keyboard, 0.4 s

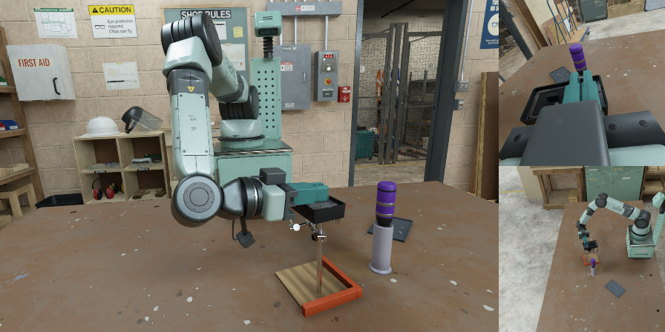R 120 167 460, 93 9 35, 34 5 -94, 6. Camera 391, -1 24 97, 100 4 0

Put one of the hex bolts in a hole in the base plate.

> f2 x6
